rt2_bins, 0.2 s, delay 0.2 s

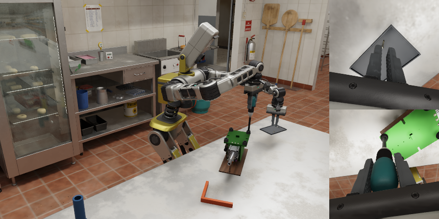R 468 -85 274, 0 0 -100, -27 -96 0, 35. L 550 232 64, 0 0 -100, -100 -1 0, 10. Base. Camera 799 -1554 798, -47 81 -35, 86 51 -1

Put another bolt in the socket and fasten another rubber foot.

0 128 128 128 128 128 128 197 128 128 127 128 128 128 232 128 128 128
